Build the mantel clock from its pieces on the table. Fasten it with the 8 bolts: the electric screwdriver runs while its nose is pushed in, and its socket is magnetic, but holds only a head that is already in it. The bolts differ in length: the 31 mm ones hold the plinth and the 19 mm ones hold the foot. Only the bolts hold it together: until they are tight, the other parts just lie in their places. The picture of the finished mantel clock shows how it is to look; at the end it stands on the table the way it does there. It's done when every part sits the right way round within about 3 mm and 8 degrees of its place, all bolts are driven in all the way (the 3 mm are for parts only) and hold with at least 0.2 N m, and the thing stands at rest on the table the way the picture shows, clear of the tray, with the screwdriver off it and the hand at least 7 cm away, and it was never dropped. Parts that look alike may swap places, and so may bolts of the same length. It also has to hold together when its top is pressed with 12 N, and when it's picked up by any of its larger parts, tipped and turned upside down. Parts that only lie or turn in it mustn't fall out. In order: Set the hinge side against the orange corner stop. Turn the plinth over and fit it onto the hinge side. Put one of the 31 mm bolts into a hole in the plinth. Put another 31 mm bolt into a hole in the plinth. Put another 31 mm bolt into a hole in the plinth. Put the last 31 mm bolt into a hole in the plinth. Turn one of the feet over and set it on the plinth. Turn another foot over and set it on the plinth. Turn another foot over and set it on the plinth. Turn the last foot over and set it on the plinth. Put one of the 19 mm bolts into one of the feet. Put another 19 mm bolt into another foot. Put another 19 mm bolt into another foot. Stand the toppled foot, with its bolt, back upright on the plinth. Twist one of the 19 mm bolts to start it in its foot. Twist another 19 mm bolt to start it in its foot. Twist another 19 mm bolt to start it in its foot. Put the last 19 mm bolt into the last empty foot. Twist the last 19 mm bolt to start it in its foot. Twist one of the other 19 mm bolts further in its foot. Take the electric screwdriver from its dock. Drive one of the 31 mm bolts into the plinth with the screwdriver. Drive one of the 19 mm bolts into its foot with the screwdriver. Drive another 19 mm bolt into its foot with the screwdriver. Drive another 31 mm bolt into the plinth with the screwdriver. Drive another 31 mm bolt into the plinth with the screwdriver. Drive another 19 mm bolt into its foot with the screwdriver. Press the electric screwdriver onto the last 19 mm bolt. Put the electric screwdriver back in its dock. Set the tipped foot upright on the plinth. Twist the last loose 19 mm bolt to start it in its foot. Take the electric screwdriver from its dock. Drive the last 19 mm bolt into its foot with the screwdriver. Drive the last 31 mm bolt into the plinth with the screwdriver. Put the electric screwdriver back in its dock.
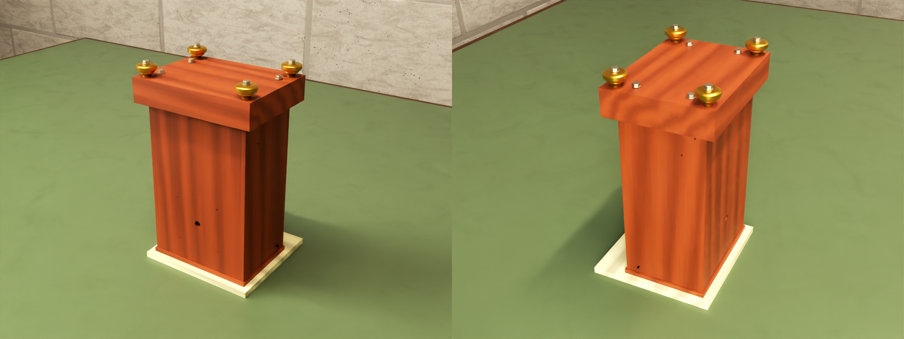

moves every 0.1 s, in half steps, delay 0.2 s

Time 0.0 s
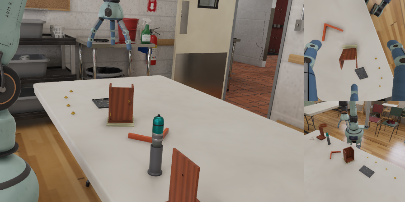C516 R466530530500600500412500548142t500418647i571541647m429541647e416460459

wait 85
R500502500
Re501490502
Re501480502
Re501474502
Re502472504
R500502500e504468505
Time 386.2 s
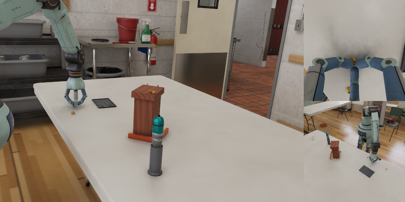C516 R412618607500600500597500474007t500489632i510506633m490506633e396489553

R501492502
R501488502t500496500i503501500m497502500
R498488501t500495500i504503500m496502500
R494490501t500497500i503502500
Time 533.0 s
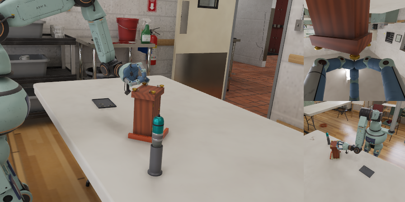C516 R500565549568501427563448558001t500492632i507504632m492504631e428486573

R500494500
R500492500
R498490501
R498490501
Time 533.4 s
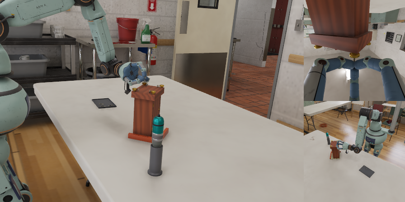C516 R500564549568501427563448558001t500492632i507504632m493504632e428484572

hold
R500498500
hold
hold
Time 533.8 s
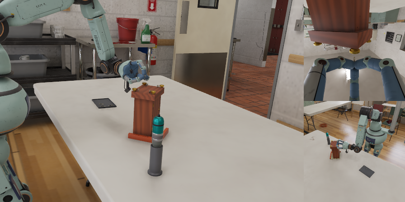C516 R499562549568501427563448558001t500492632i507504632m493504632e427483572

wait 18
R495498504
R485492515504502500500
R480494519512506503500
R483508516519510505500
R488520512527514506500
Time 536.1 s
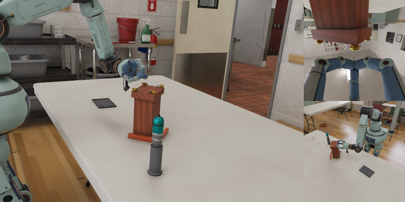C516 R497562552567505426564446554001t500492632i507504632m493504632e425481573

R491524510531516506500
R491524510532516508500
R490526511532516508500
R491524510533516505500
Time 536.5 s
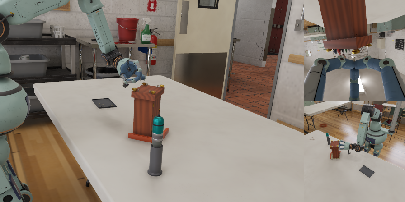C516 R494567554557525422572440534001t500492632i507504632m493505632e423478573

R491526508533516505500
R490526507533516505500
R491524508533518505500
R492522508532518504500
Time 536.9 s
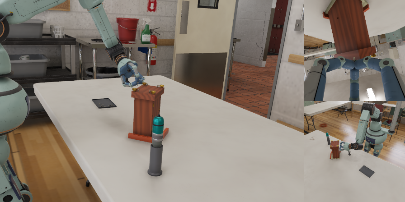C516 R491574556547546424577437509001t500492632i507504632m493505632e423475571

R492524506532518504500i498499498m501499499
R490524507530520504500
R491526508530520504500
R492526508532520504500i498499499
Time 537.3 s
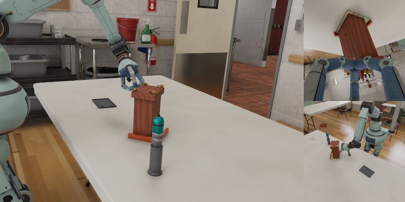C516 R489580558535564431578440483001t500492632i507504632m493505632e423472568

R490526507532520504500
R490526507529520503500
R490526507529522503500
R490526507529522503500
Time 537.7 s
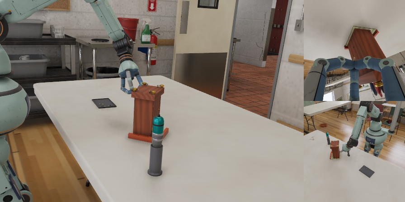C516 R486586561524579443575448458001t500492632i507504632m493504632e425470564

R492526506529524501500
R490526507529524501500
R489526505529524501500
R489526505527524502500
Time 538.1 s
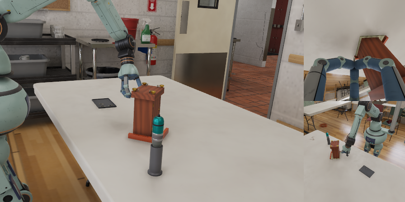C516 R484592563514590459565460436001t500492632i507504632m493504632e426469560

R490528507527526502500
R489530509524526500500
R489530509523528499500
R488530507523528499500
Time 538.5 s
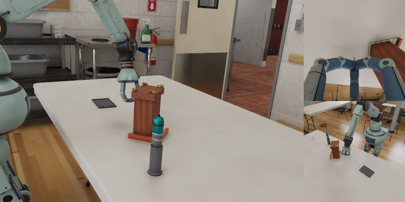C516 R481599565508596475551474418001t500492632i507504632m493504632e429470556

R488530507523528499500
R487530506522528499500
R485532506521530498500
R486532508518530497500
